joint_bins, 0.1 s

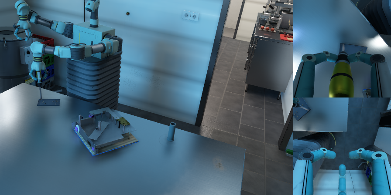R joints 119 70 -87 117 -125 146 -77, 356 -371 348, 0 0 -100, -34 -94 0, 36, tips 0 -26 133, 23 13 133, -22 13 133. L joints 92 -2 -95 78 -118 102 -142, 488 -97 148, 0 -1 -100, -98 18 0, 28, tips 0 23 132, 19 -9 132, -20 -10 132. Torso joints 334. Base. Camera 1734 1353 1025, -80 -39 -46, -49 86 11

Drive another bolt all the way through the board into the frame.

128 128 128 128 128 128 128 65 128 128 128 128 128 128 128 128 128 129 128 128 128 128 130 134 23 128 128 128 128 128 128 128 128 128 128 128 128 128
